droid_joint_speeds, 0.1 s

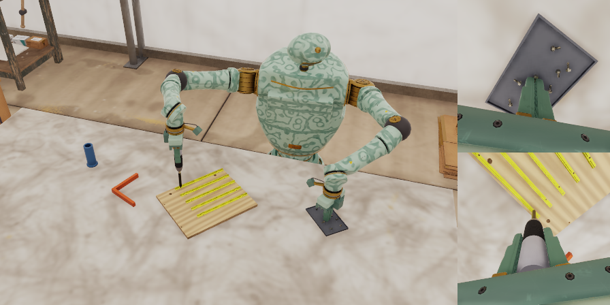R joints 128 62 -102 85 -122 120 -123, 561 -421 173, 0 1 -100, 97 25 0, 31. L joints 116 28 -116 84 125 -82 132, 601 164 15, 1 0 -100, -83 56 -1, 2. Torso joints 171. Base. Camera 1832 58 1240, -77 -17 -61, -22 98 0

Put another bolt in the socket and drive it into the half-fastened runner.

[0.00, 0.00, 0.00, 0.00, 0.00, 0.00, 0.00, 0.81, 0.00, 0.00, 0.00, 0.00, 0.00, 0.00, 0.00, 1.00, 0.000, 0.000, 0.000, 0.00]
